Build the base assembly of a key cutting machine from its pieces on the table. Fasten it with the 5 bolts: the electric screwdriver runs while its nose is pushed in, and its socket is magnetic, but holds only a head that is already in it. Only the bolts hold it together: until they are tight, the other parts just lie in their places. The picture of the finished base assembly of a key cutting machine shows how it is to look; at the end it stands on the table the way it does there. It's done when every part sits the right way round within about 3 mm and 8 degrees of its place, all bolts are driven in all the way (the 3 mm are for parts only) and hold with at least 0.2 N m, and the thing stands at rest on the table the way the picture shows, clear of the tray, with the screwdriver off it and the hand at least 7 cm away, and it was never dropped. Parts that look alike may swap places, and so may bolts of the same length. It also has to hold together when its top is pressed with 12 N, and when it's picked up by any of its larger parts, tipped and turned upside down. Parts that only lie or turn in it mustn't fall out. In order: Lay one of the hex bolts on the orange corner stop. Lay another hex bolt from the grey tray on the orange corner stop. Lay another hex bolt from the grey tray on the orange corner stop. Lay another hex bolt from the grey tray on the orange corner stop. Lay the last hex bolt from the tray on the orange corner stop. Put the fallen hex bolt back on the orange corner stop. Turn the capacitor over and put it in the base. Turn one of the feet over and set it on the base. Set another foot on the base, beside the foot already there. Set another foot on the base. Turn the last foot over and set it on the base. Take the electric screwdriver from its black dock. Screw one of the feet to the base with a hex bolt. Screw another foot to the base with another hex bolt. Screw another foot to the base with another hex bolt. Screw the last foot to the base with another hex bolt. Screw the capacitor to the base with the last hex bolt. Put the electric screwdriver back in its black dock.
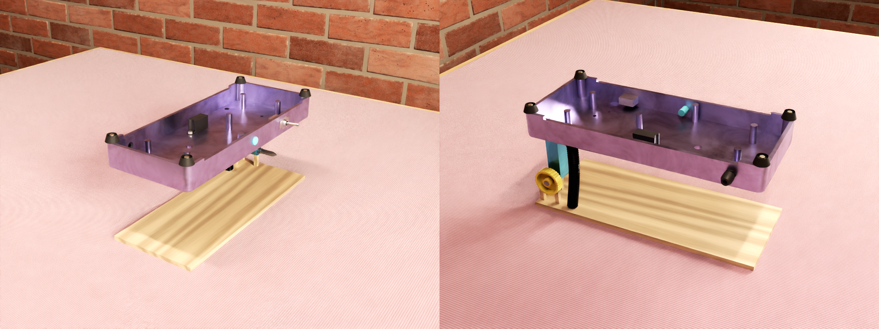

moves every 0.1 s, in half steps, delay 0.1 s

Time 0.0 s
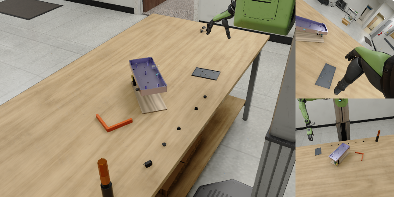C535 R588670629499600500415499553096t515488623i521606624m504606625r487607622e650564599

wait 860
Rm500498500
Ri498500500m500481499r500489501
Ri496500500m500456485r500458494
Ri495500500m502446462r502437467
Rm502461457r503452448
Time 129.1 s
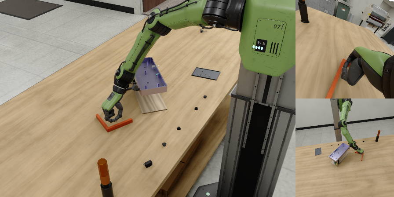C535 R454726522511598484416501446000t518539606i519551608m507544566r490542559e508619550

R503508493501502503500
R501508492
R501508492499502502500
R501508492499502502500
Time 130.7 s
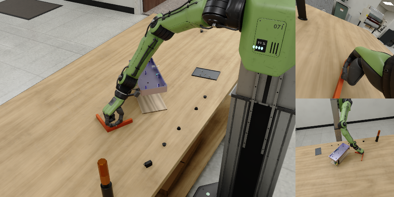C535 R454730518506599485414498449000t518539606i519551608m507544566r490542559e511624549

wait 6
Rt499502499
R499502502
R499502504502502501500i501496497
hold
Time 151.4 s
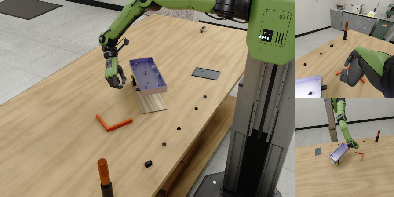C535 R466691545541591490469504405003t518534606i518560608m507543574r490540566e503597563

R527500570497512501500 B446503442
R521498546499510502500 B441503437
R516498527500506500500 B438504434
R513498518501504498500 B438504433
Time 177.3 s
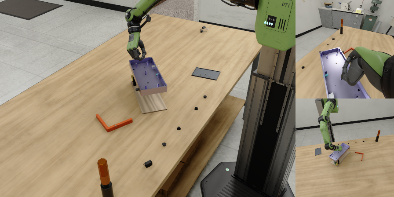C535 R484683585542589484454506412000t518539606i520552607m507545566r490542559e522594592

B564503552
R505500504 B560503549
R507500511 B555503544
R508500520500502500500 B548502538
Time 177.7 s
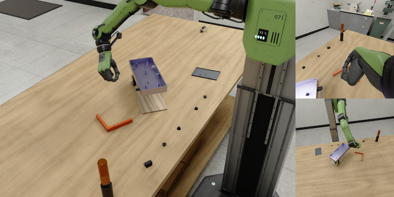C535 R456683538544589491469506405000t518539606i520552607m507545566r490542559e493593552

R509500527500506500500 B539501530
R511502534498506499500 B530501523
R511500538497506501500 B520501517
R509500538498506499500 B510501508
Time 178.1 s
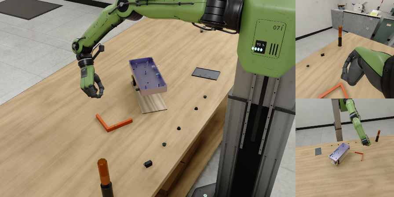C535 R444684512545589494476506403000t518539606i520552607m507545566r490542559e480595528

R509500540500506500500
R509502538500506500500
R508500524
R502500507500502500500
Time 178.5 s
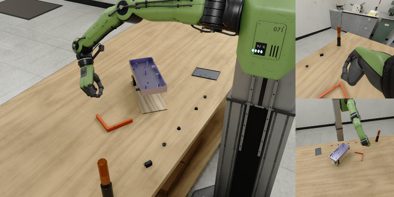C535 R444684516545589492472506404000t518539606i520552607m507545566r490542559e481597527

hold
hold
hold
hold
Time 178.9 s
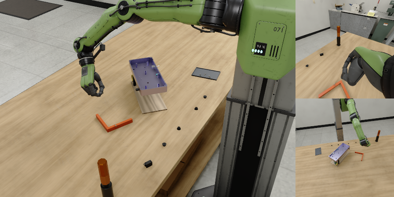C535 R444684517545589492471506404000t518539606i520552607m507545566r490542559e481597528

hold
B500500500
hold
hold
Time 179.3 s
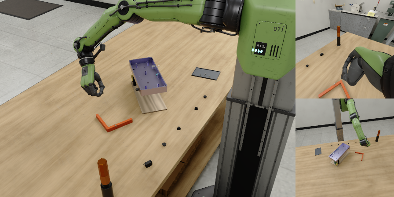C535 R444684517545589492471506404000t518539606i520552607m507545566r490542559e481597528

hold
R500508500499504502500
R500522500500508506500
R497538501500514511500
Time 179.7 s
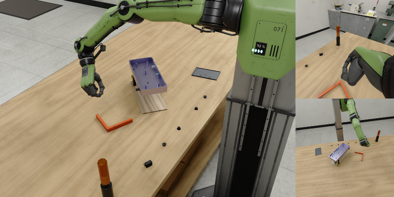C535 R444685517543590491469505405000t518539606i520552607m507545566r490542559e481597528

R494550504504522512500
R493558506503528514500
R493564506503532514500
R494566504505534515500
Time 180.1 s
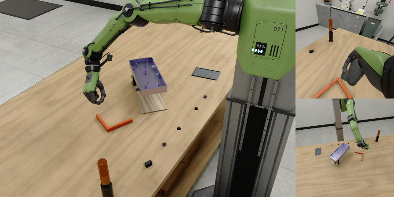C535 R443697517533593486453503412000t518539606i520552607m507545566r490542559e486602532

R497566503506534513500
R500566500506534513500
R501564496505532510500
R503558497505530508500
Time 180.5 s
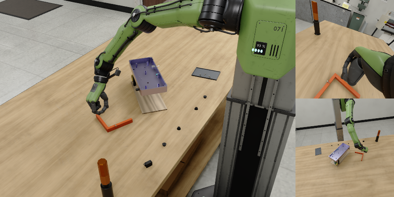C535 R442712517520596483432502427000t518539606i520552607m507545566r490542559e493610536

R505552498506526507500
R508542496504522506500
R508532496503518503500
R506520496502512501500
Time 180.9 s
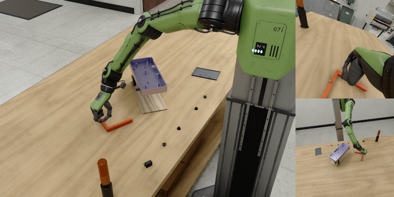C535 R443722517513598483419501441000t518539606i520552607m507545566r490542559e498617538

hold
R500502500
hold
hold
hold
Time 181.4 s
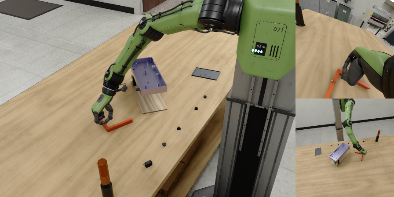C535 R444724516513598483417501444000t518539606i520552607m507545566r490542559e500619538

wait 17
R501502498
R501506496501502503500
R504510495
R505510493499502502500
R505508493499502502500
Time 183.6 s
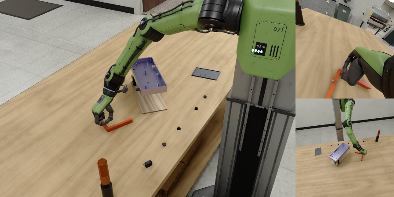C535 R444725516512598483417500445000t518539606i520552607m507545566r490542559e500620538

R505508493
R505508493501502503500
R504508495
R504508495499504502500
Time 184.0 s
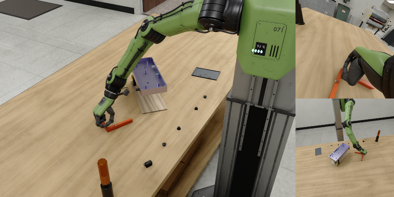C535 R445727514510598483416499446000t518539606i520552607m507545566r490542559e502622538

R505508493
R502506494501502503500
R501504496
R503504499
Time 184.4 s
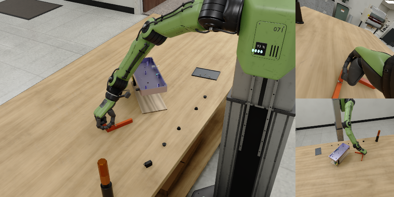C535 R446729513509598483415499447000t518539606i520552607m507545566r490542559e503624538

hold
R502502501
R500502500502502501500t501502499
R500502500
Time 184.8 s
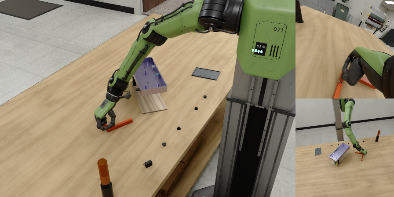C535 R446730513508598483415498447000t518539606i520552607m507545566r490542559e503624538

R500502500
R500504500
R500500500t500502500
Ri500498499
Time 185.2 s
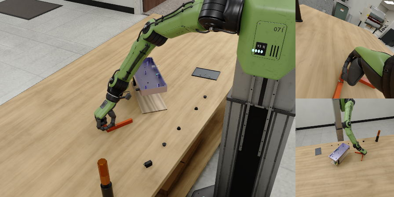C535 R446730513508598484414498448000t518539605i520551607m507545566r490542559e503625538

hold
hold
hold
hold
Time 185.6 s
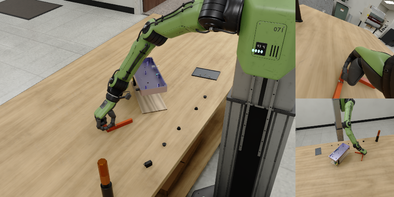C535 R446730513508598484415499448000t518539606i519552607m507545566r490542559e503624538

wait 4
R500502500
R499502502502500501500
R499504504
hold
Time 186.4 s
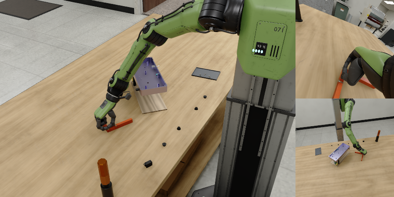C535 R446730513508599485415499448000t518539606i519552607m507545566r490542559e503624538

R499504504
R498504506500500500500
R498504506
hold
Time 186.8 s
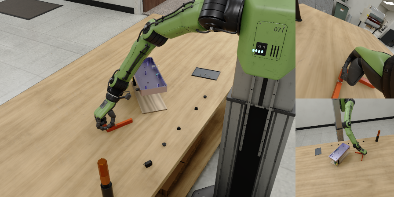C535 R445730514507599485415498448000t519539605i519552607m507545566r490542559e503625538

Rt499502500
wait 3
Ri500497498
hold
Rt499501500i501498499
Ri500499500
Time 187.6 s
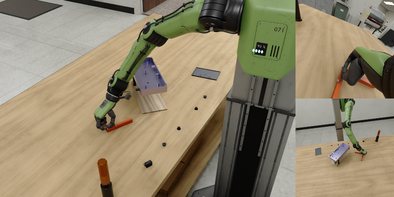C535 R445730514507599485415498448000t519539605i519552607m507545566r490542559e503625538

Rt500499500i500501500
Rt500498500i500502500
Rt500496500i500503500
hold
